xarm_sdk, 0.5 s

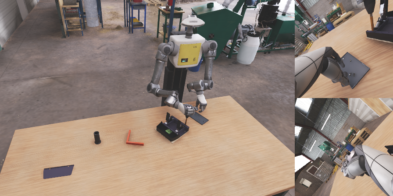R 696 -171 975, 34 94 1, 94 -34 2, 0, tips 22 61 116, 21 38 76, 6 37 76, -10 33 70. L 538 -47 814, 1 -8 -100, -99 -13 0, 7, tips 17 -34 122, 19 -67 123, 7 -47 80, -11 -43 71. Base. Camera 1684 -879 1892, -78 24 -58, 27 96 4
right.set_servo_cartesian([695.8, -171.3, 974.5, 52.4, -88.7, -162.2])
right.set_gripper_position(0)
right.move_thumb(22.0, 61.4, 116.3)
right.move_index(21.2, 38.4, 76.4)
right.move_middle(6.1, 37.1, 75.8)
right.move_ring(-9.7, 33.5, 69.6)
left.set_servo_cartesian([538.4, -47.5, 814.4, -180.0, -4.8, -82.3])
left.set_gripper_position(57)
left.move_thumb(17.0, -34.2, 122.2)
left.move_index(18.6, -67.5, 123.4)
left.move_middle(6.8, -47.2, 79.8)
left.move_ring(-10.6, -43.3, 71.3)
base.move(0.0, 0.0, 0.0)

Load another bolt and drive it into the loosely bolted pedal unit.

right.set_servo_cartesian([695.6, -170.3, 968.5, 66.2, -88.9, -176.0])
right.move_thumb(23.2, 68.7, 111.9)
right.move_index(22.0, 46.4, 60.4)
right.move_middle(5.1, 46.1, 62.8)
right.move_ring(-10.4, 44.5, 58.6)
left.set_servo_cartesian([538.3, -47.4, 814.5, -180.0, -4.8, -82.3])
left.set_gripper_position(55)
left.move_thumb(16.9, -34.8, 122.2)
left.move_index(18.6, -67.3, 123.3)
left.move_middle(6.7, -46.5, 80.4)
left.move_ring(-10.6, -43.3, 71.4)
base.move(0.0, 0.1, 0.0)
